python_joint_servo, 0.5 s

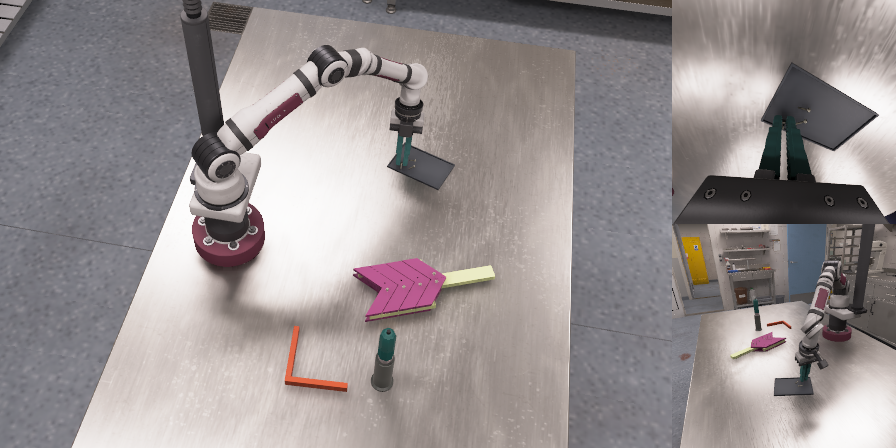R joints -44 61 66 -30 72 117, 371 310 22, 1 -22 -98, 100 5 -1, 6. Camera 445 -1022 1514, -11 59 -80, 98 19 1
arm.servo_j([-0.776, 1.072, 1.158, -0.531, 1.259, 2.042])
arm.gripper.move(0.006)

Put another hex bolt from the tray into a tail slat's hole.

arm.servo_j([-0.738, 1.045, 1.153, -0.667, 1.468, 1.526])
arm.gripper.move(0.000)
